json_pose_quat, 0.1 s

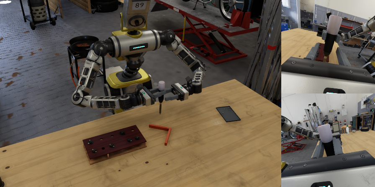R 397 3 1030, 0 100 7, 100 0 0, 29. L 398 20 994, 0 -100 1, -100 0 -1, 56. Base. Camera 1428 -606 1794, -76 36 -55, 42 91 0
{"right": {"position": [0.397, 0.003, 1.030], "rotation": [0.519, -0.480, -0.482, -0.518], "gripper": 0.029}, "left": {"position": [0.398, 0.020, 0.994], "rotation": [0.500, 0.497, -0.501, 0.503], "gripper": 0.056}, "base": [0.000, 0.000, 0.000]}

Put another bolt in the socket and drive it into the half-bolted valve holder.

{"right": {"rotation": [0.519, -0.479, -0.482, -0.518], "gripper": 0.001}, "left": {"position": [0.397, 0.006, 0.994], "rotation": [0.499, 0.498, -0.500, 0.503]}}
